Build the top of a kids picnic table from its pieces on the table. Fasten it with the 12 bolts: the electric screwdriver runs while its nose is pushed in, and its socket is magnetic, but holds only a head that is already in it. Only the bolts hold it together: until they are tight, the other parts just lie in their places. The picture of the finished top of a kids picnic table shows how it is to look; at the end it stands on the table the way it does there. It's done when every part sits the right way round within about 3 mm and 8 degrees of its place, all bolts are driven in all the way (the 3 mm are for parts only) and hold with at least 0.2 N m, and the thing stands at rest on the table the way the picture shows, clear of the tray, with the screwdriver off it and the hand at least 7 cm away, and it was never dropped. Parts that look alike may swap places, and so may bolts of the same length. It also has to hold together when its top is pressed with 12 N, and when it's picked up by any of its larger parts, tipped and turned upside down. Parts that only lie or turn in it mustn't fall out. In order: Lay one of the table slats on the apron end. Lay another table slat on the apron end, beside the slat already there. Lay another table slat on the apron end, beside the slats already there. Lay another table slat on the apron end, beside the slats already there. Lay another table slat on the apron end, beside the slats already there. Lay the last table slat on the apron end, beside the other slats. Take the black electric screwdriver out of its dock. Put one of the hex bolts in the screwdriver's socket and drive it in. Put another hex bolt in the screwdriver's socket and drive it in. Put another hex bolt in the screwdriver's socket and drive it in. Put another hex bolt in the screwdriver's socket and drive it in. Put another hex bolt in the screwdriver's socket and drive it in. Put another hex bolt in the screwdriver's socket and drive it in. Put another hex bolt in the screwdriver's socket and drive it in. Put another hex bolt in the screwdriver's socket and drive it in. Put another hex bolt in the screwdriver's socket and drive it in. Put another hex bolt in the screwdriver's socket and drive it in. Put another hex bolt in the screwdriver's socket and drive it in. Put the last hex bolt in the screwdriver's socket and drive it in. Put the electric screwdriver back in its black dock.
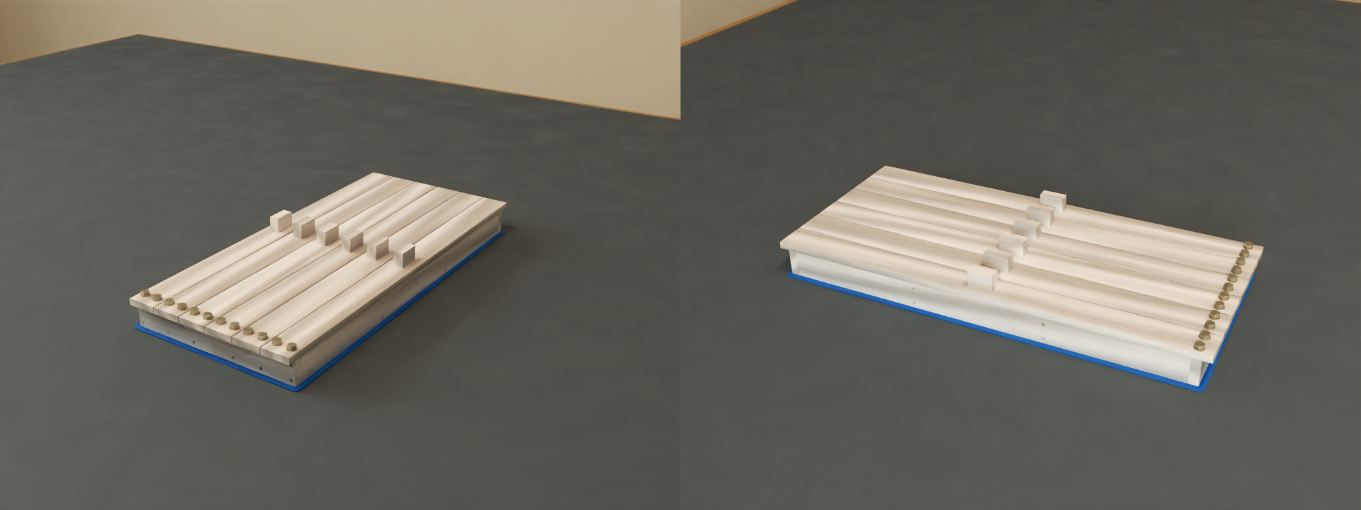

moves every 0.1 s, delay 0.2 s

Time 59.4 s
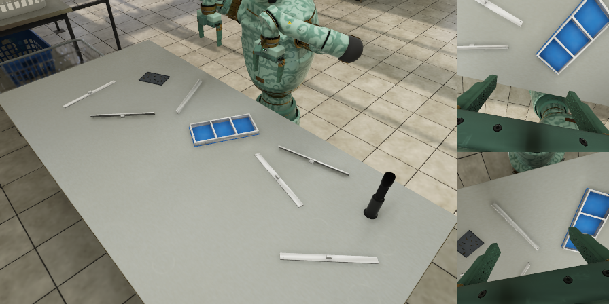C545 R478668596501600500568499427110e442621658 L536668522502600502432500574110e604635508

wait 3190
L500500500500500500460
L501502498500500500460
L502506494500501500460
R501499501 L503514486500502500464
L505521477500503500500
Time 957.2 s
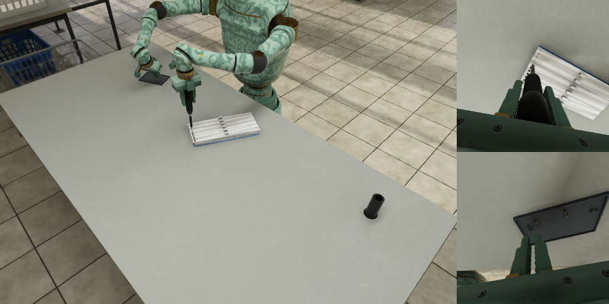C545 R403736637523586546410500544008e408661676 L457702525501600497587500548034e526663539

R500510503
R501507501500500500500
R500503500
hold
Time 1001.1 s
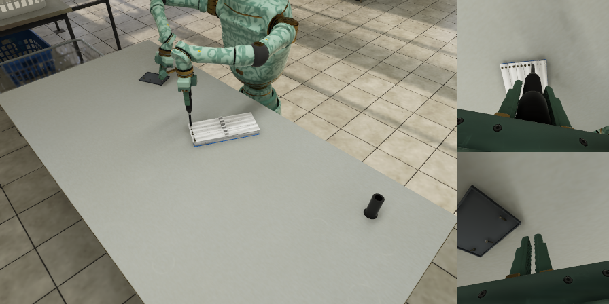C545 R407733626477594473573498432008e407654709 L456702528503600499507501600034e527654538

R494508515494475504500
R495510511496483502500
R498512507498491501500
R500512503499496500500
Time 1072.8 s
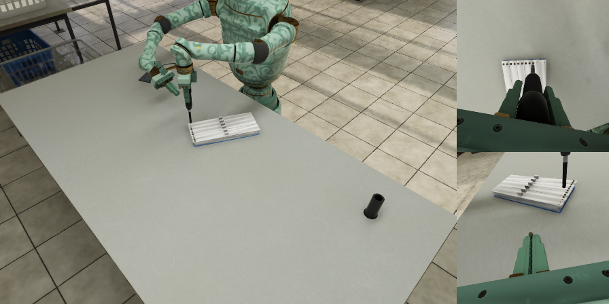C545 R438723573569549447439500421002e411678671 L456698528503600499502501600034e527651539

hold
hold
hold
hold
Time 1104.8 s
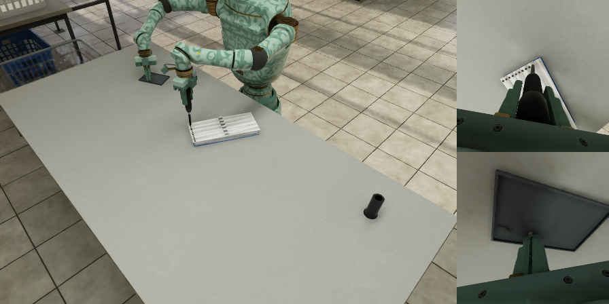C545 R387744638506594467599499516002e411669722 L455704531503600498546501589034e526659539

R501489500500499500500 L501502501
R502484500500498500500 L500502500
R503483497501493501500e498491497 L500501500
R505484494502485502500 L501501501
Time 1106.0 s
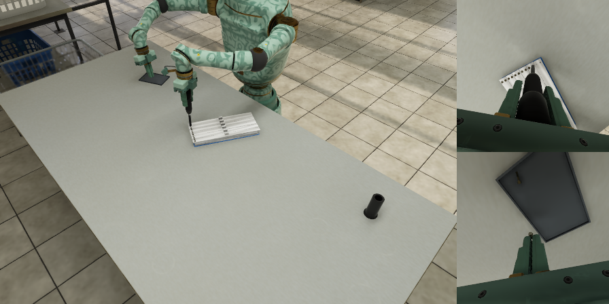C545 R395734632519597485560500580002e407664709 L455706531503600498546501589034e526660539

R509498489501466504500 L501504500
R509497488500465505500
R509498488500465505500
R509498488500466505500
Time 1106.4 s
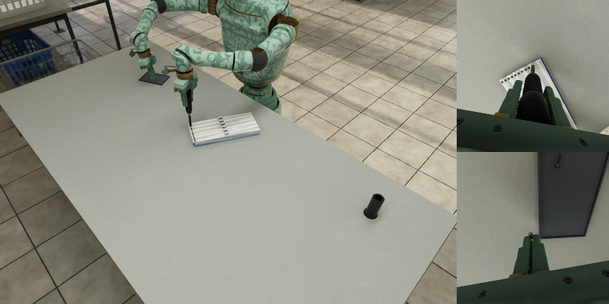C545 R399734627517599498513500599002e406661698 L455706531502600498546501589034e527660539

R508498488499466505500
R508497487498465504500
R509498487498464504500 L500504501
R509498486497464504500 L500504500
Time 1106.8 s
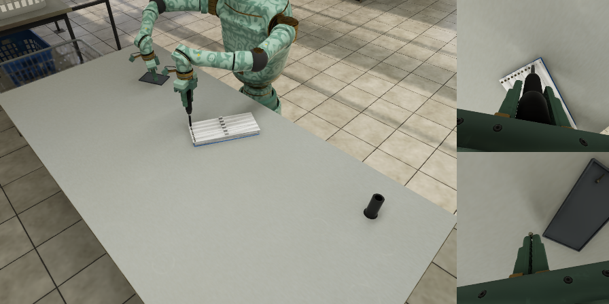C545 R402733622509600503462500592002e406658690 L455706531502600498546501589034e527660538

R509498486496465503500 L501504500
R509498486496466502500
R510497486496466502500
R510497485495465503500
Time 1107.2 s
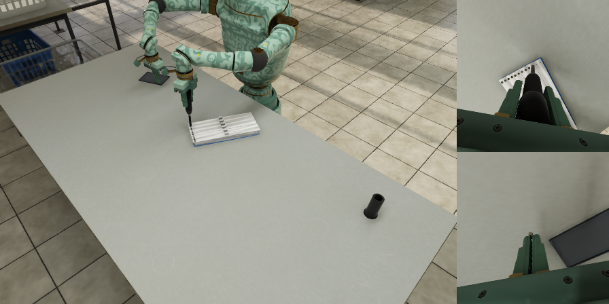C545 R406733615502600501417501556002e407656683 L455706531502600498546501589034e527660538

R511498482492466503500 L500504500
R512498480490470502500
R515498475485471500500e499504503 L500504501
R519496470480473498500
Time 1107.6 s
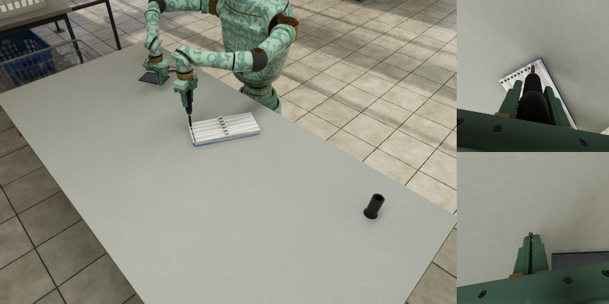C545 R410732609499600493401500515002e407655681 L455707531503600498546501589034e527660539

R523495467476474496500 L500504501
R523494467474475494500 L500504500
R524493467475476491500
R524493468476477489500
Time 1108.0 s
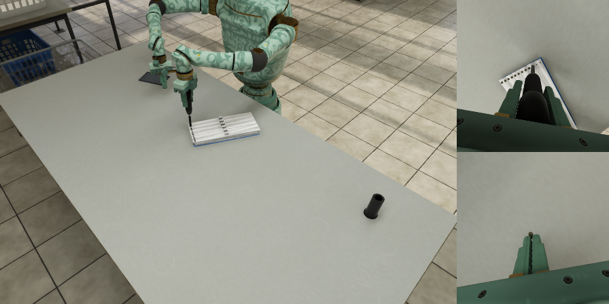C545 R419730596510594466403501474002e406659683 L455707531503600497546501589034e526660539

R526492469477477487500
R527491470478476485500 L500504501
R525491472481478484500
R521492477484481485500
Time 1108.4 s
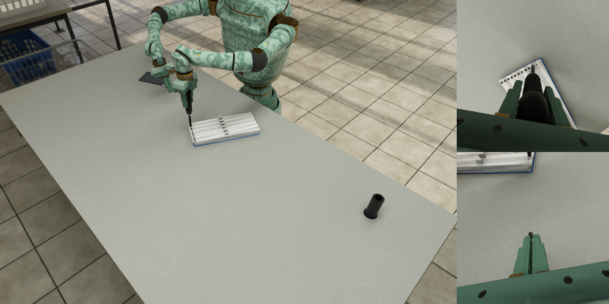C545 R431726581544571445422500438002e408674682 L455707531503600497546501589034e526661539

R516494484488486489500
R511496490492490492500
R506498494495494495500
R503499497498498498500
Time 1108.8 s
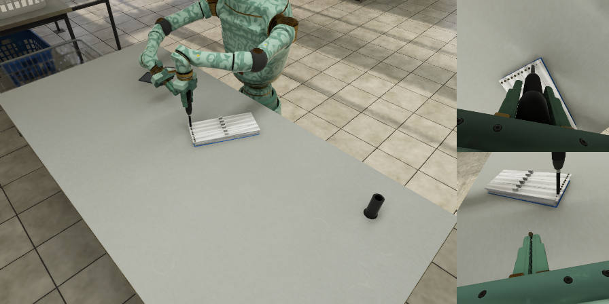C545 R437724573565553446436499423002e412682675 L455707531503600497546501589034e526661539

R501500500
hold
hold
hold
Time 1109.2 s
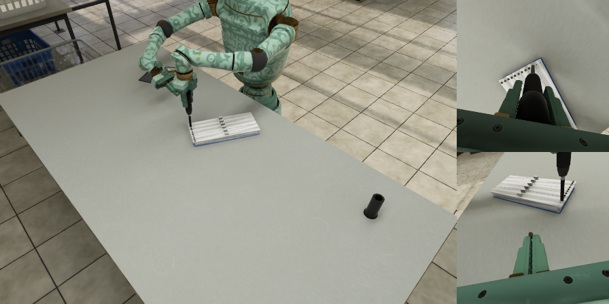C545 R438724572568549446439499421002e413684672 L455707531503600497546501589034e526661539

hold
hold
hold
hold
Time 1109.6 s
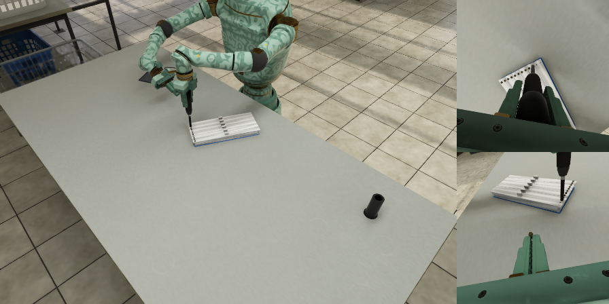C545 R438724572568549446439499421002e413684672 L455707531503600498545501589034e526661539

hold
hold
hold
hold
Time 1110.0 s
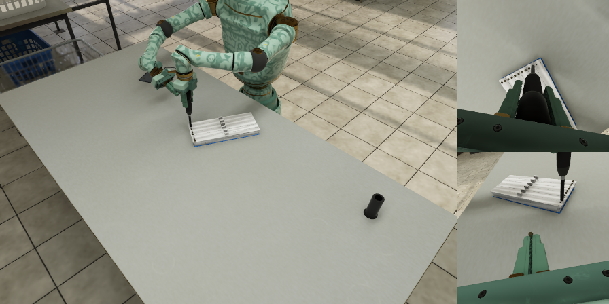C545 R438724572568549446439499421002e413684672 L455707531503600497546501589034e526661539

hold
hold
L500502500501499500500
L500499500501498500500
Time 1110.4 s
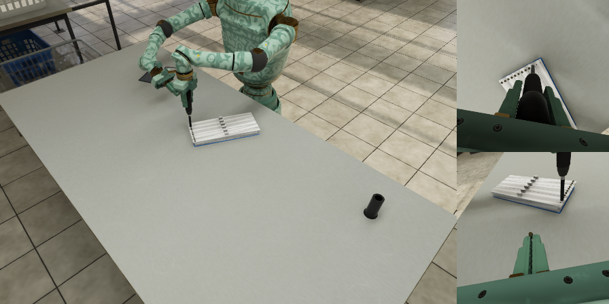C545 R438724572568549446439499421002e413684672 L455707531503600497546501589034e526661539

L500498501500497500500
L500497501500496501500
L500497500
L500495500
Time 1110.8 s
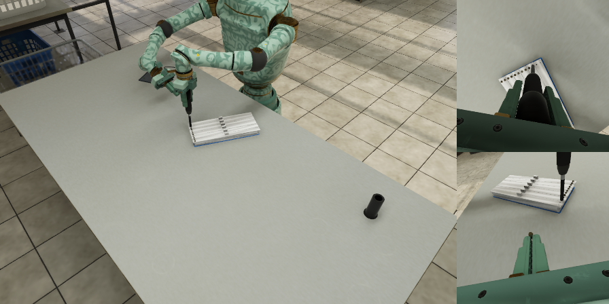C545 R438724572568549446439499421002e413684672 L455706531503600498542501591034e526660539

L501493501
L501491501
L501491501
L500489500
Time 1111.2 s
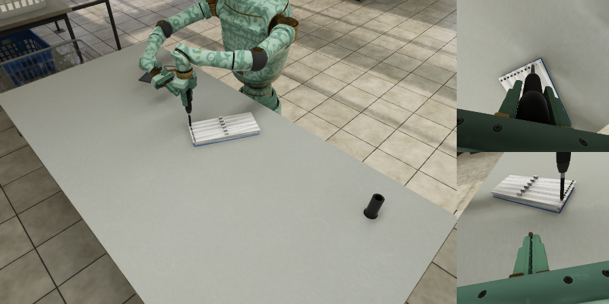C545 R438724572568549446439499421002e413684672 L455705531502600498541501591034e526659539

L500486500
L500484500
L501487500
hold
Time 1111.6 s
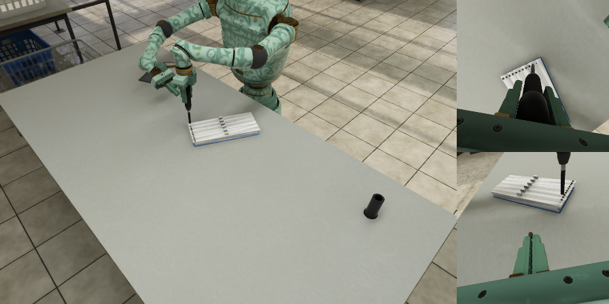C545 R438724572568549446439499421002e413684672 L455700531502600498541501591034e526657539

hold
hold
hold
hold
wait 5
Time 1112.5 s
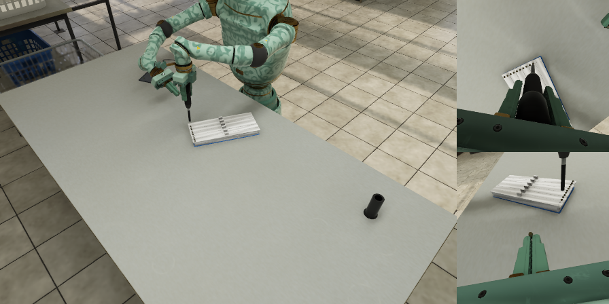C545 R438724572568549446439499421002e413684672 L455698531502600498541501591034e526655539

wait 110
L500498501
L500496502
L499494504
L497490510500501500500
L494487518
L491484527500502500500
L488481535500503500500
